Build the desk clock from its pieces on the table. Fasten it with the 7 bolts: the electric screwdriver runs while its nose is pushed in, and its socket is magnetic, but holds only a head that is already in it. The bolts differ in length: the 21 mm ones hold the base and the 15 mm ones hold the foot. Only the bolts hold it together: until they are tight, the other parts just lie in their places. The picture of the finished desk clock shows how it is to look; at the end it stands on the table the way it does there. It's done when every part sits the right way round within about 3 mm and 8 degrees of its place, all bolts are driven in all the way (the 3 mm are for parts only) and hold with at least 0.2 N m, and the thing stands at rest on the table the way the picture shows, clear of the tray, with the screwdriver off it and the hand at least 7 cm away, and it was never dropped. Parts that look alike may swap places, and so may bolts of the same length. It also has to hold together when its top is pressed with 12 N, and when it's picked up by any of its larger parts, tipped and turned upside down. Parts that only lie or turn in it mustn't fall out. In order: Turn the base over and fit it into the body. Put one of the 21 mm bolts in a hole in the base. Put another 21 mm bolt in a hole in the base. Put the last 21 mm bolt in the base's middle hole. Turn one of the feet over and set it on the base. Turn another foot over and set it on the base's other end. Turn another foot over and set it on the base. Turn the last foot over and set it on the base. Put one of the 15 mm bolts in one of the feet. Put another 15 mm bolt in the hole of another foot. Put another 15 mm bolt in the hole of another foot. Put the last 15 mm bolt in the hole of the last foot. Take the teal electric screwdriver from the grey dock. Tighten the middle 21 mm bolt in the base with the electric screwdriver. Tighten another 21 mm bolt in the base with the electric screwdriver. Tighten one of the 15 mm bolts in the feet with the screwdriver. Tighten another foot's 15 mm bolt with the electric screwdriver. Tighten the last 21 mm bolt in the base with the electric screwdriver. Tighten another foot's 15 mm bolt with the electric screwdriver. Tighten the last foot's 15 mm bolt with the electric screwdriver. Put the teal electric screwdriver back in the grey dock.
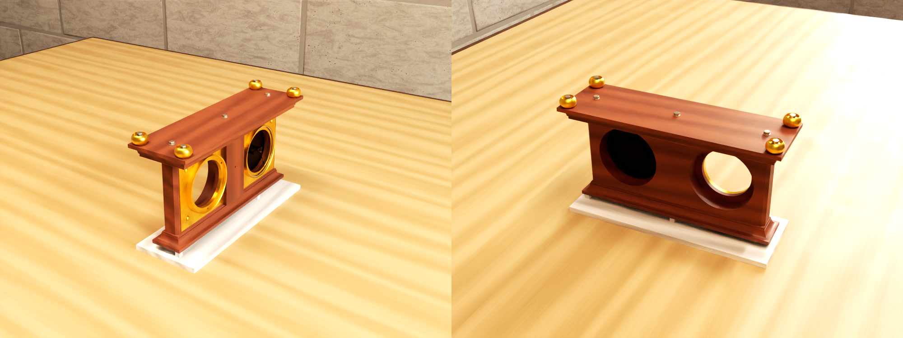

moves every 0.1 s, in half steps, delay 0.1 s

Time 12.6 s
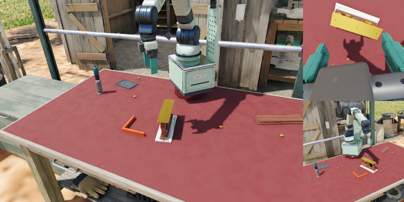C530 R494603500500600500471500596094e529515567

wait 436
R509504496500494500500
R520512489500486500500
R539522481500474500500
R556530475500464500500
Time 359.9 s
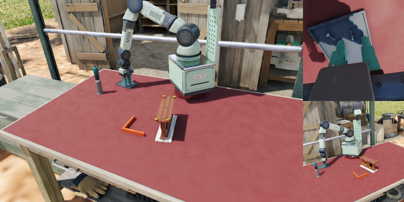C530 R446687639497600503428500430028e477552640

R500510500
R500508500500500500497
R500506500
R500504500500500500497
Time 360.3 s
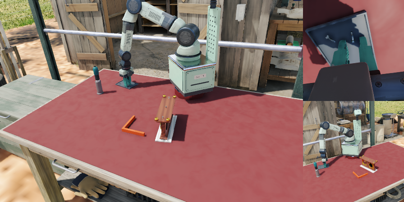C530 R446689639497600504429500430022e476554638

R498504499
R498504500500500500497
R500500500
R500500502500500500497
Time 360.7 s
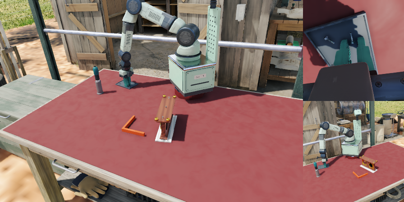C530 R446689639497600504429500430016e475554638

hold
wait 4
R500500500500500500503
R500500500500500500503
R500500500500500500503
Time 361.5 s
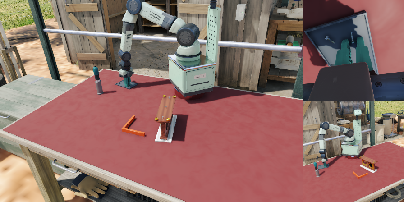C530 R446689639497600504429500430013e475554639

R500500500500500500484
hold
hold
hold
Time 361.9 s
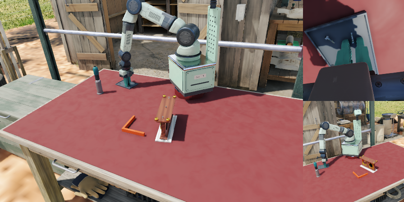C530 R446689639497600504429500430007e475554639

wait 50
R500498500
R500494500
R500484498500502500500
R499476496
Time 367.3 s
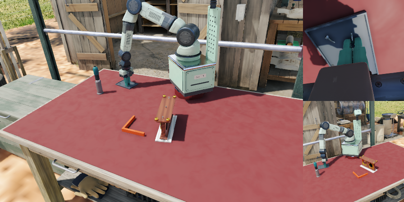C530 R446689639497600504429500430006e476554639

R495462489500506500500
R491446479500512500500
R486430466500518500500
R483416453500522498500
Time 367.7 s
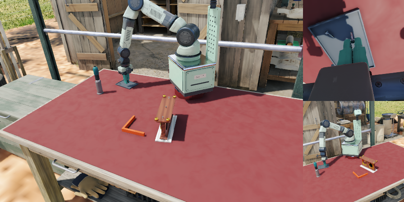C530 R445681637497600504426500433006e479547638

R481406445500526498500
R482404442500528500500
R484410440500530500500
R484416432500532498500
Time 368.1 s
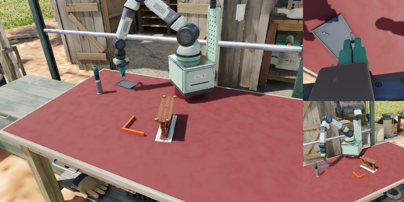C530 R441662626497600505415500448006e486535630

R486432423500536498500
R489454416500540500500
R488474406500546500500
R491488393500550500500
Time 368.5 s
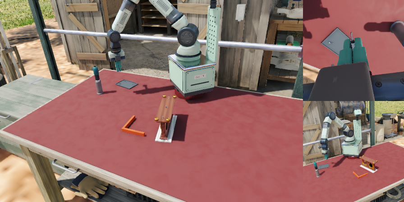C530 R438647611499600505404501472006e491527619

R497496390500552500500
R504498386500552500500
R511500389500552500500
R518502385500552500500
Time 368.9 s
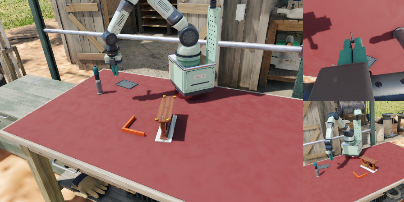C530 R437646588501600506400501509006e489527604

R523502386498554500500
R527500389498554500500
R533500394500552500500
R538500390500552498500
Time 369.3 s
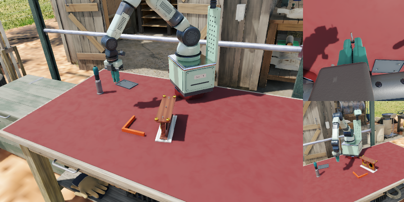C530 R442646564503600504411501546006e490529588

R545500395501552498500
R548500398503550497500
R553500403506548490500
R552500416512546481500
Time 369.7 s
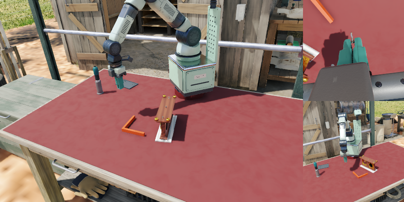C530 R451646541506600504435501576006e495530573

R552500424516542472500
R548502433518536463500
R547500440516534455500
R550500441515534451500
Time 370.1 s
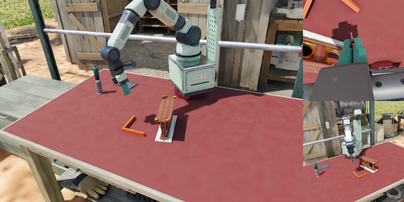C530 R462646525527596510461501592006e494539561

R556500440512534448500
R556500442510534448500
R557500444506534447500
R558500448502534448500
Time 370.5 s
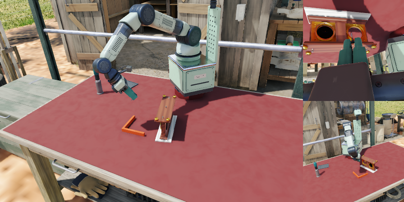C530 R473646512561579509486501599006e486555555

R560500449498534447500
R564500448496536448500
R565500452494534448500
R567500453490534449500
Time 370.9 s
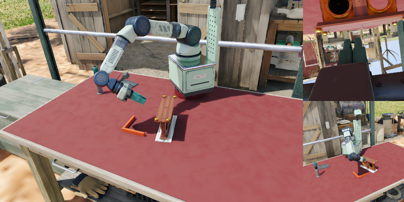C530 R486645501586550490510501599006e480568555

R560500459487532454500
R554500467487530460500
R540500476489522472500
R527500485494514483500
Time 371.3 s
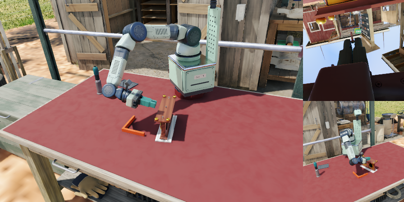C530 R499645492593518468533501594006e475576558

R515500492496508491500
hold
hold
hold
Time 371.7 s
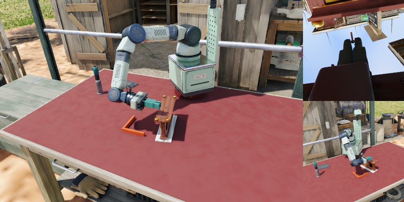C530 R503645490592508461539501592006e473578560

hold
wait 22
R496502493
R492504483
R488506468
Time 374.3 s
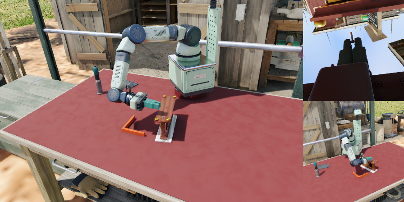C530 R502645489592508461539501592006e474579560

R484508457
R485510460
R487512470
R492510481
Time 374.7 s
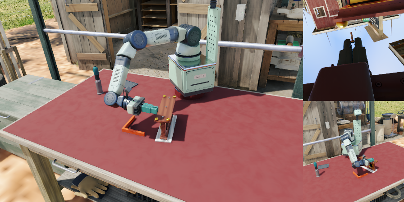C530 R499647481592508461539501592006e475585555

R496510493
R500508498
R500506500
R500504500
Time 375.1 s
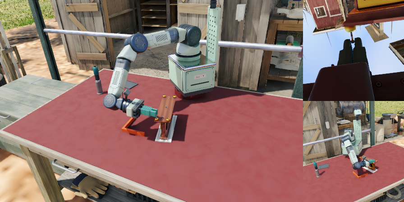C530 R498649480592508461539501592006e476589554

hold
hold
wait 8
R500504500
R500508500
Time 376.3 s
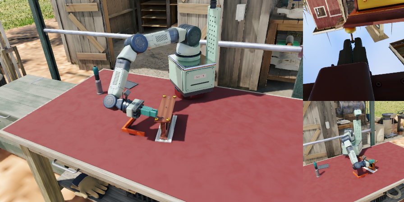C530 R498650480592508461539501592006e476589554

hold
hold
R500502500
hold
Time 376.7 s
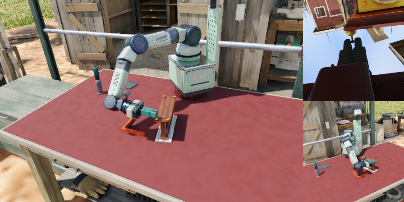C530 R498651480592508461539501592006e476590554

hold
R500502500
R500504500
R500506500
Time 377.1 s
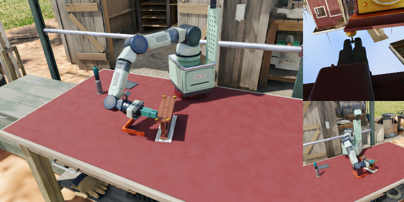C530 R498651480592508461539501592006e476591554

hold
R500502500
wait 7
R500500500502500500500
R500500502502498500500
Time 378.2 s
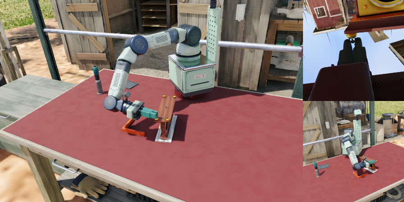C530 R498652480592508461539501592006e476591554

hold
hold
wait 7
R500500500500500500514
R500500500500500500506
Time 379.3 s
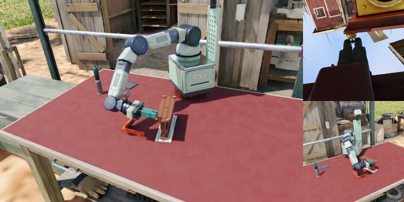C530 R498652480592508462539500592006e476591553

hold
hold
hold
hold
